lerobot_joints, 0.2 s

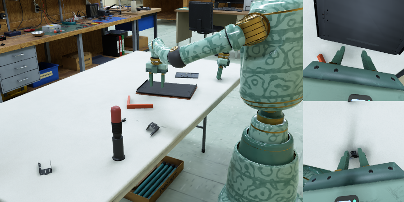R joints 50 71 -73 120 81 -74 -133, 383 -310 20, 12 12 -99, 42 -90 -6, 27. L joints 73 16 -70 66 97 -109 4, 577 111 67, 1 0 -100, -98 -22 -1, 51. Torso joints 297. Base. Camera -249 1512 648, 48 -79 -38, -86 -52 -2
{"right_j1.pos": 50.3, "right_j2.pos": 71.1, "right_j3.pos": -73.0, "right_j4.pos": 119.6, "right_j5.pos": 81.1, "right_j6.pos": -74.1, "right_j7.pos": -132.9, "right_grip.pos": 25, "left_j1.pos": 72.8, "left_j2.pos": 15.6, "left_j3.pos": -70.4, "left_j4.pos": 66.0, "left_j5.pos": 97.2, "left_j6.pos": -109.2, "left_j7.pos": 3.9, "left_grip.pos": 46, "t1.pos": 296.6, "forward.pos": 0.0, "left.pos": 0.0, "turn_left.pos": 0.0}

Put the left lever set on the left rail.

{"right_j1.pos": 50.4, "right_j2.pos": 71.0, "right_j3.pos": -72.9, "right_j4.pos": 119.6, "right_j5.pos": 81.3, "right_j6.pos": -74.2, "right_j7.pos": -132.9, "right_grip.pos": 0, "left_j1.pos": 72.8, "left_j2.pos": 15.6, "left_j3.pos": -70.4, "left_j4.pos": 66.0, "left_j5.pos": 97.2, "left_j6.pos": -109.2, "left_j7.pos": 3.9, "left_grip.pos": 46, "t1.pos": 296.6, "forward.pos": -0.1, "left.pos": 0.0, "turn_left.pos": 0.0}
